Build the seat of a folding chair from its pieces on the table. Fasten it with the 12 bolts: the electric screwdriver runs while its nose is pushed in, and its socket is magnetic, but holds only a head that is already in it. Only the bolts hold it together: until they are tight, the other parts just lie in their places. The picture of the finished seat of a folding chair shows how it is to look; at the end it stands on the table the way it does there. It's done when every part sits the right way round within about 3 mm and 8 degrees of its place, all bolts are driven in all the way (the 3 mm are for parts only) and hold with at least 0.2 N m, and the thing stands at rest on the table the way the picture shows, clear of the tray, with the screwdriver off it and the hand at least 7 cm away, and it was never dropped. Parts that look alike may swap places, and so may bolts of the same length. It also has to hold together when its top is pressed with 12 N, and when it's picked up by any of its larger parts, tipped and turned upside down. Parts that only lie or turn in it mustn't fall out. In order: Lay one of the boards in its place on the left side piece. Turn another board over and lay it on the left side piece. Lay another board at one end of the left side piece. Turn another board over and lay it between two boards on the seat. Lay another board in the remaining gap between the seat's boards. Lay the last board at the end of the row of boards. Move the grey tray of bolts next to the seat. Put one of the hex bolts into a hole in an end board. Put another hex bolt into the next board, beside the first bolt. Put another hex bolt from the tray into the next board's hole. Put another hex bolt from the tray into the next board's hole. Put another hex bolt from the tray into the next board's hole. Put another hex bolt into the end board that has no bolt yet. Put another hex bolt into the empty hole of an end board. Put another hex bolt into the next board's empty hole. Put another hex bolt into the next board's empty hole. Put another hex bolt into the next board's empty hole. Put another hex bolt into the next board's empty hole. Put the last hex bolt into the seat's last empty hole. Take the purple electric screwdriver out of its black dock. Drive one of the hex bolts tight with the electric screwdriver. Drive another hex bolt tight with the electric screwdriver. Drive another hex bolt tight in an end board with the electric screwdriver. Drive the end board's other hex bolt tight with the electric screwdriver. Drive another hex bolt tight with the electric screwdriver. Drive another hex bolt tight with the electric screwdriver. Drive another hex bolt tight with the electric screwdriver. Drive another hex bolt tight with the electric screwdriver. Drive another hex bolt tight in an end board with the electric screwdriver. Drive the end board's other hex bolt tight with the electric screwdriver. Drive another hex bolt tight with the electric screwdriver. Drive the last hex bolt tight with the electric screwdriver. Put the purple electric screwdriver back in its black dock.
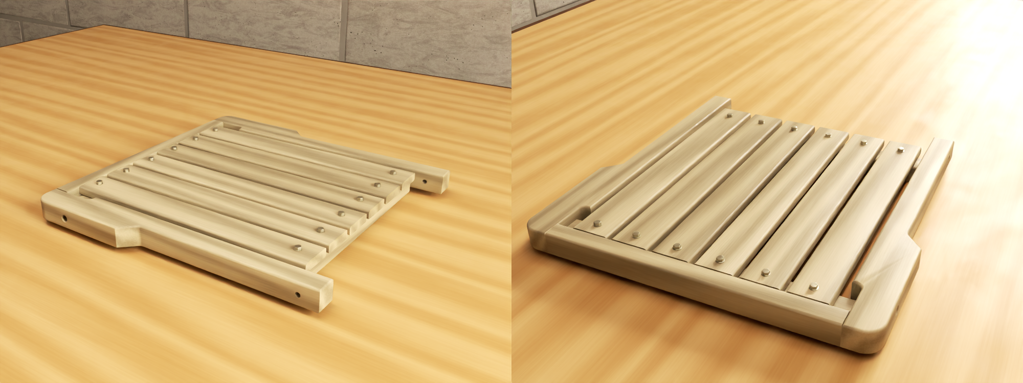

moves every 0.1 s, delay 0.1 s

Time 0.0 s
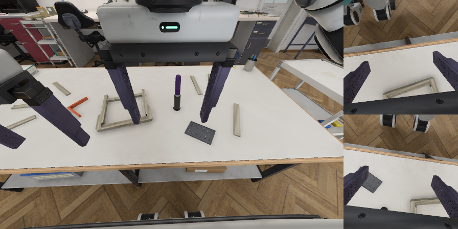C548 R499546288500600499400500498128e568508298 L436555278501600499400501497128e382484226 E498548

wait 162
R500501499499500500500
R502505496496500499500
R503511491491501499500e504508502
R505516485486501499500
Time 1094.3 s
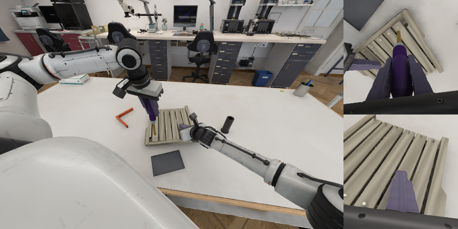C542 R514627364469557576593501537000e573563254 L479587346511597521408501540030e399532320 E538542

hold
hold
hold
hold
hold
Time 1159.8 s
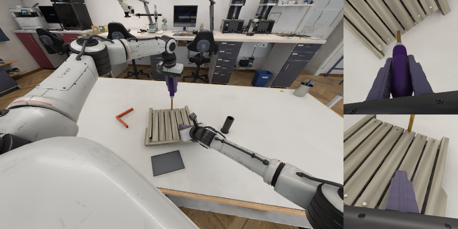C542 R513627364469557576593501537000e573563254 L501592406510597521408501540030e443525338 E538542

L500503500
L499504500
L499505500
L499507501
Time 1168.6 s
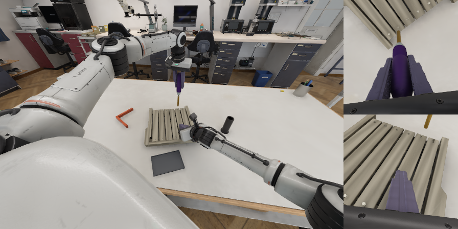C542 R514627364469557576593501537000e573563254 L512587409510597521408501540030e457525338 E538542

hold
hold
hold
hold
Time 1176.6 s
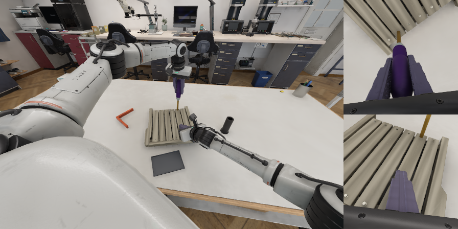C542 R514628364469557576593501537000e573564255 L512595407509597522408500540030e454528338 E538542

hold
L500507501
hold
hold
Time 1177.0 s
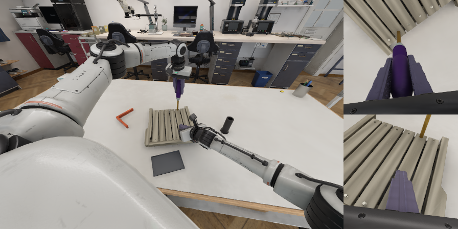C542 R514628364469557576593501537000e573564255 L512596407509597522408499540030e454528338 E538542

L500507501
hold
L500507501
hold
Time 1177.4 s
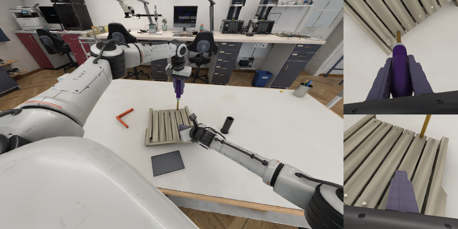C542 R514628364469557576593501537000e573563255 L512596407509597522408499540030e454528339 E538542

L500507501
hold
L500507501
hold
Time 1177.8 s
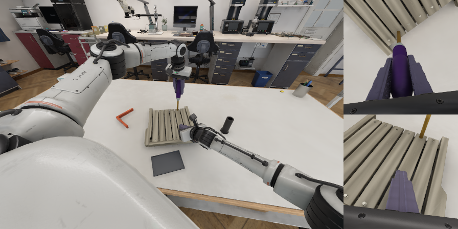C542 R514628364469557576593501537000e573564255 L512596407509597522408499540030e454528339 E538542

L500508501
hold
hold
hold
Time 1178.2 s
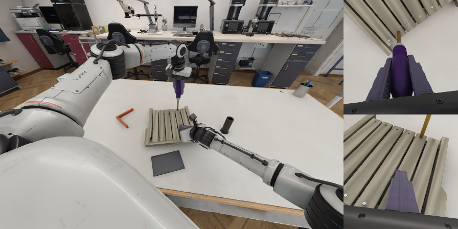C542 R514628364469557576593501537000e573564255 L512596407509597522408499540030e454528339 E538542

hold
hold
hold
hold
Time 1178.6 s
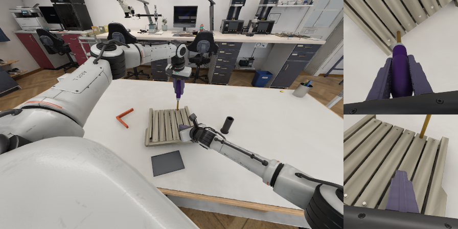C542 R514628364469557576593501537000e573564255 L512596407509597522408499540030e454528339 E538542

hold
hold
hold
hold
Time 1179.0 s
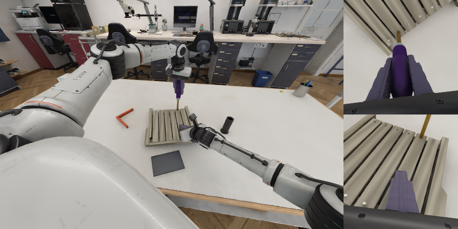C542 R514628364469557576593501537000e573564255 L512596407509597522408499540030e454528339 E538542

hold
hold
hold
hold
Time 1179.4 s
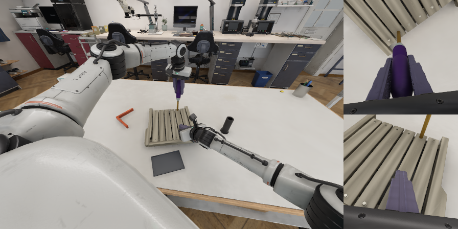C542 R514628364469557576593501537000e573564255 L512596407509597522408499540030e454528339 E538542

hold
hold
hold
hold
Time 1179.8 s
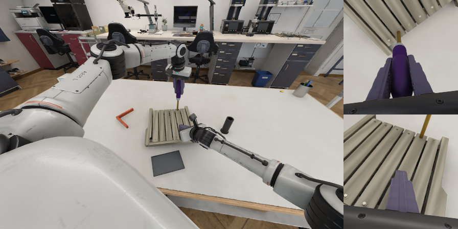C542 R514628364469557576593501537000e573564255 L512596407509597522408499540030e454528339 E538542

hold
hold
hold
hold
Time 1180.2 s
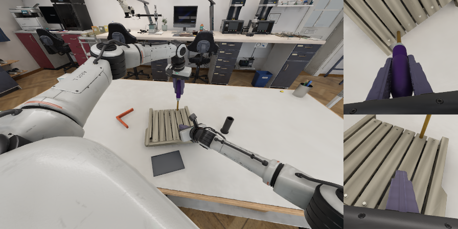C542 R514628364469557576593501537000e573564255 L512596407509597522408499540030e454528339 E538542

hold
hold
hold
hold
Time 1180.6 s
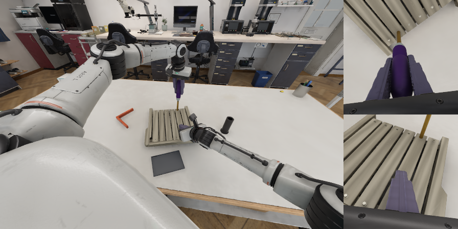C542 R514628364469557576593501537000e573564255 L512596407509597522408499540030e454528339 E538542

hold
hold
hold
hold
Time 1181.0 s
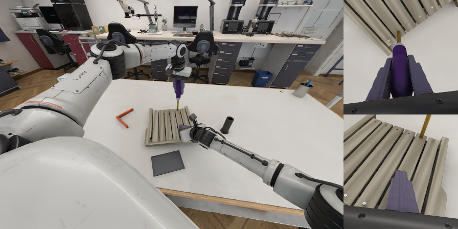C542 R514628364469557576593501537000e573564255 L512596407509597522408499540030e454528339 E538542

hold
hold
hold
hold
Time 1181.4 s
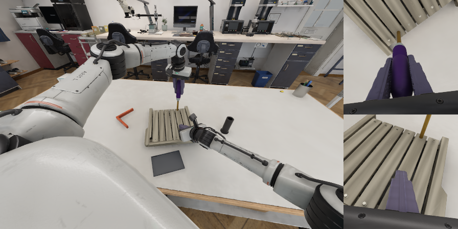C542 R514628364469557576593501537000e573564255 L512596407509597522408499540030e454528339 E538542

hold
hold
hold
hold
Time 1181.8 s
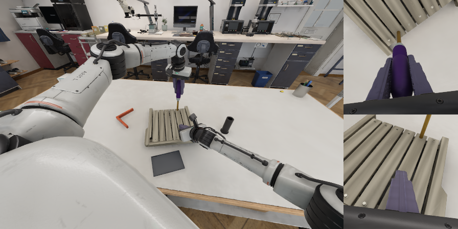C542 R514628364469557576593501537000e573564255 L512596407509597522408499540030e454528339 E538542

hold
hold
hold
hold
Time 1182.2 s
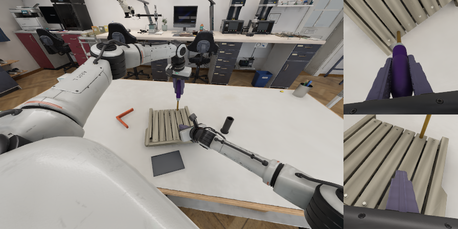C542 R514628364469557576593501537000e573564255 L512596407509597522408499540030e454528339 E538542

hold
hold
hold
hold
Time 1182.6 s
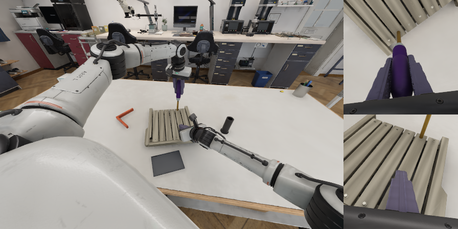C542 R514628364469557576593501537000e573564255 L512596407509597522408499540030e454528339 E538542

hold
hold
hold
hold
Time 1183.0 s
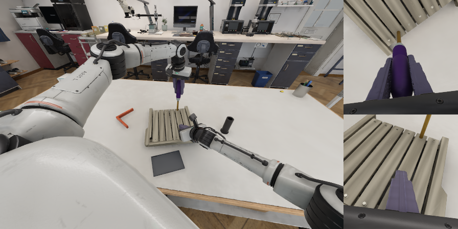C542 R514628364469557576593501537000e573564255 L512596407509597522408499540030e454528339 E538542

hold
hold
hold
hold
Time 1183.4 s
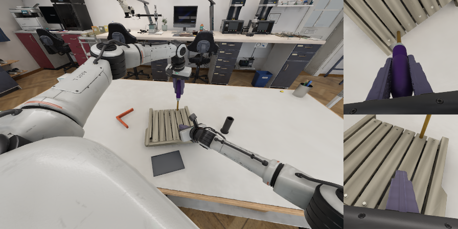C542 R514628364469557576593501537000e573564255 L512596407509597522408499540030e454528339 E538542

hold
hold
hold
hold
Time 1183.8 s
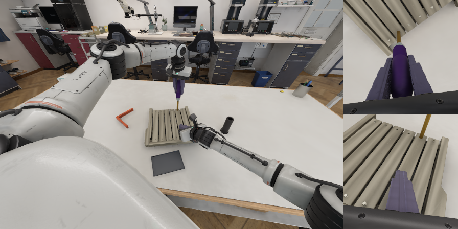C542 R514628364469557576593501537000e573564255 L512596407509597522408499540030e454528339 E538542

hold
hold
hold
hold
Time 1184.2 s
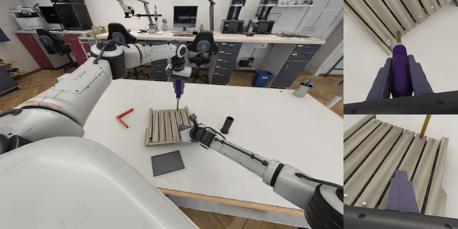C542 R514628364469557576593501537000e573564255 L512596407509597522408499540030e454528339 E538542

hold
hold
hold
hold
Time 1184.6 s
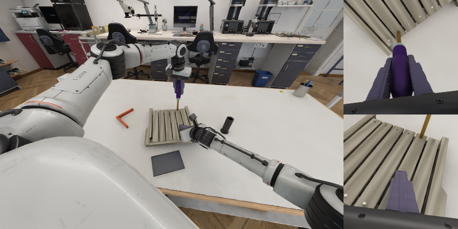C542 R514628364469557576593501537000e573564255 L512596407509597522408499540030e454528339 E538542

hold
hold
hold
L500506501
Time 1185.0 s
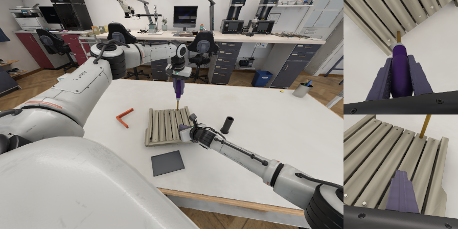C542 R514628364469557576593501537000e573564255 L512596407509597522408499540030e454528339 E538542

L500503501
L500498501
L500497501
L500496501
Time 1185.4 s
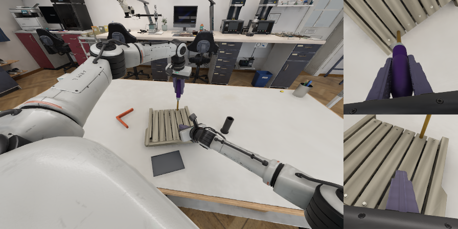C542 R514628364469557576593501537000e573564255 L511595407509597522408499540030e454528338 E538542

R502508499 L500493501
L500490500
L502489501
L505487502
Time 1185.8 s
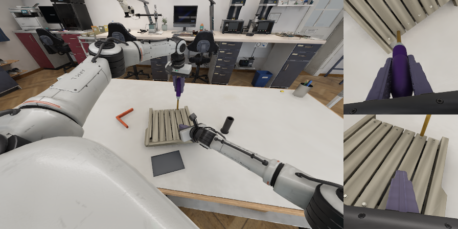C542 R514628364469557576593501537000e573563254 L511593407509597521408500540030e454527338 E538542

L512488503
R502508498 L518492505
L518497505
L514499504
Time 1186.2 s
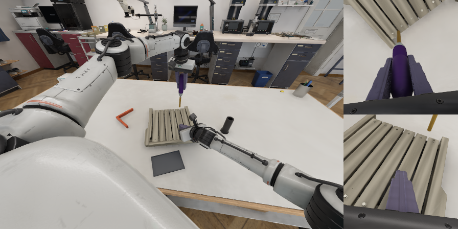C542 R514628364469557576593501537000e573563254 L516588408509597521408500540030e461526337 E538542

L509500503
L506500502
L505500502
L503500502
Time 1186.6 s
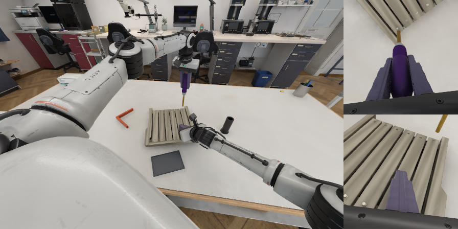C542 R514628364469557576593501537000e573563254 L521588409509597521408500540030e468527336 E538542

L502500501
hold
hold
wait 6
R502507498
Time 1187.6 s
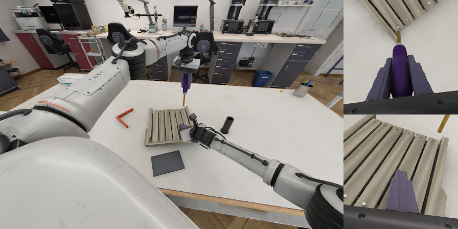C542 R514628364469557576593501537000e573563254 L522588409509597521408500540030e470527335 E538542

R501498498
R501487499
R500479501
R500480500
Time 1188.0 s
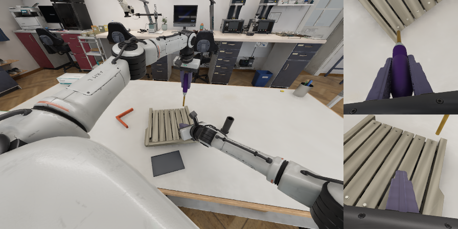C542 R514624363469558575593501537000e574561254 L522588409509597521408500540030e470527335 E538542

R500488499
hold
R500499500
hold
